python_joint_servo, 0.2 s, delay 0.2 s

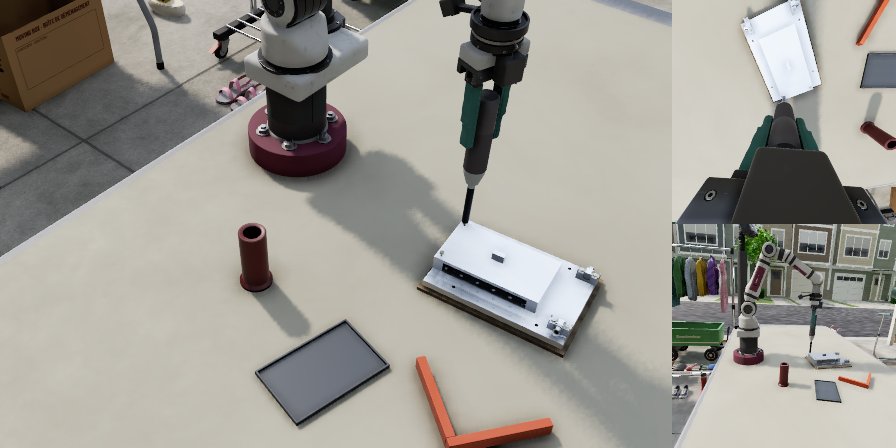R joints 3 13 109 -19 68 -2, 351 -22 210, 0 0 -100, -34 -94 0, 33. Camera 716 -785 821, -45 57 -69, 77 63 1
arm.servo_j([0.059, 0.227, 1.901, -0.330, 1.183, -0.033])
arm.gripper.move(0.033)

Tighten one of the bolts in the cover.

arm.servo_j([0.061, 0.232, 1.918, -0.318, 1.150, -0.025])
arm.gripper.move(0.000)
